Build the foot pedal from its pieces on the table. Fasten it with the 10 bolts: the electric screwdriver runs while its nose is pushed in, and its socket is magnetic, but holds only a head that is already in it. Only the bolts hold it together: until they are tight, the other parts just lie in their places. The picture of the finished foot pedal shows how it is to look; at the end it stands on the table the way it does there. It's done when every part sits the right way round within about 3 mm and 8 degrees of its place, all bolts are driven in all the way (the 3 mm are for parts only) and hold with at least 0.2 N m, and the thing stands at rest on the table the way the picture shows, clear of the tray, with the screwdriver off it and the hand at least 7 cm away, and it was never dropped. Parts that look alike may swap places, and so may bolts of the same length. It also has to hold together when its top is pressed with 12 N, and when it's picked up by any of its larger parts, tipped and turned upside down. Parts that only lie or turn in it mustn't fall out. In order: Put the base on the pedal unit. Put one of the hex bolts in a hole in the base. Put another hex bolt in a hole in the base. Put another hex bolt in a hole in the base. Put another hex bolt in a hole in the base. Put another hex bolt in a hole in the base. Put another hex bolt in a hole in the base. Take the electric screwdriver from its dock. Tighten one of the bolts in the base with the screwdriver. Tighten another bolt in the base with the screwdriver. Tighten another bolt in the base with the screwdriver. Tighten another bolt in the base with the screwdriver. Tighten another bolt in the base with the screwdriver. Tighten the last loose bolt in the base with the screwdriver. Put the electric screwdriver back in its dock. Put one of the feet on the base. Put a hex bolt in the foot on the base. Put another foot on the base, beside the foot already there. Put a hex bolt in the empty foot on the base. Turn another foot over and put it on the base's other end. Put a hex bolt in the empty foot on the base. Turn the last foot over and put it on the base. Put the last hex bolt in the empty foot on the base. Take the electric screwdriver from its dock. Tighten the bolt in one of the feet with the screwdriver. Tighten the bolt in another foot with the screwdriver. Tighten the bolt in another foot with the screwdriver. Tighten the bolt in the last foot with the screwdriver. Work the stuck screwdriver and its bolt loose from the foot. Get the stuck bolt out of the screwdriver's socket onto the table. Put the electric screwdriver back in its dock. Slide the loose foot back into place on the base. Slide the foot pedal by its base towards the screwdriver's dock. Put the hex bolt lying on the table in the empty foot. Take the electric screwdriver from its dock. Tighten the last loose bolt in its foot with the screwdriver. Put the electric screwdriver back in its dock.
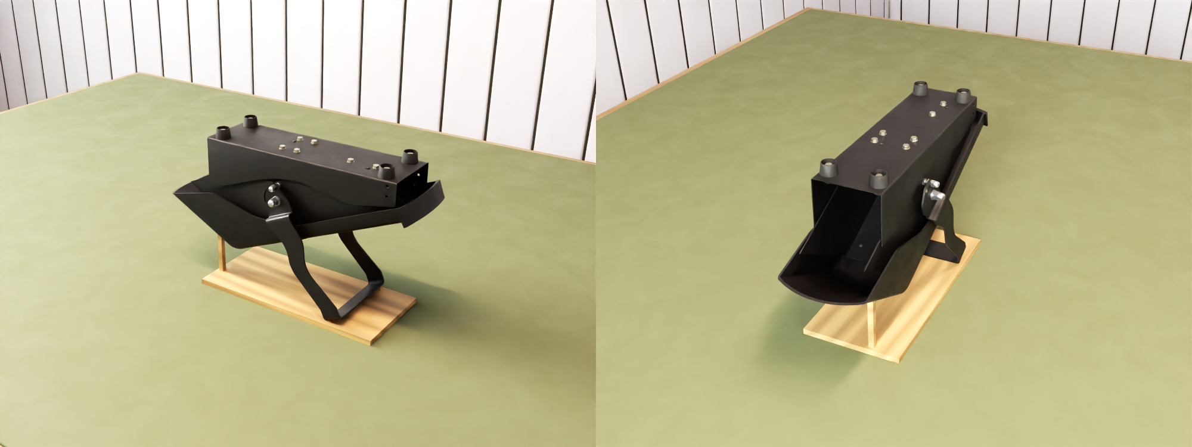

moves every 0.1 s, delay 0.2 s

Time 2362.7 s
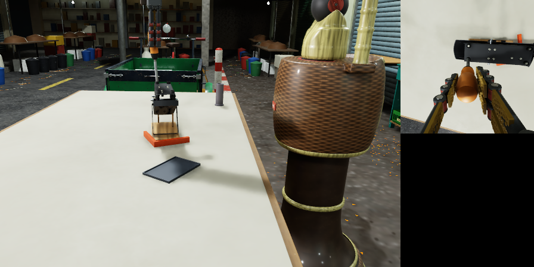C518 R456514579495599510523511403036e549393569

R507522495503500500500
R507523495503499500500
hold
hold
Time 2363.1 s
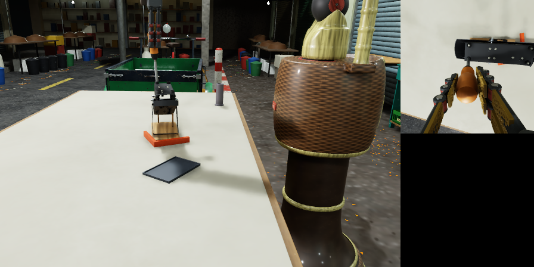C518 R456515578494599512523514404036e549393567

hold
hold
hold
R506521496
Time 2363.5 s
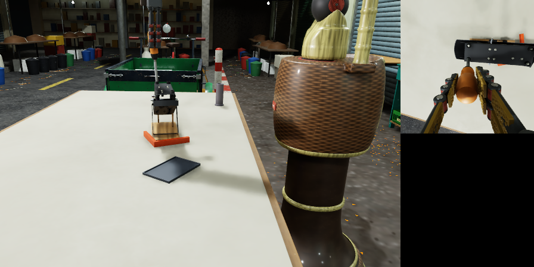C518 R456515578495599512523513404036e549394567

hold
R507521496
R508521494503500500500
R508521493
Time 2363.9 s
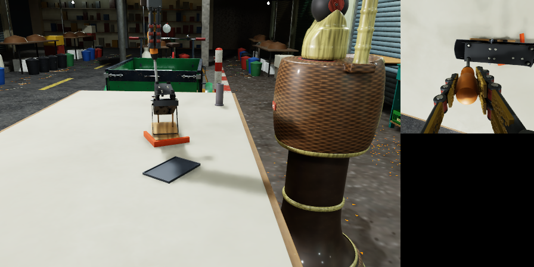C518 R456515578494599512523513404036e549394567

R508522493504499500500
R508523492504499500500
R509523492504499500500
R509523492504500500500
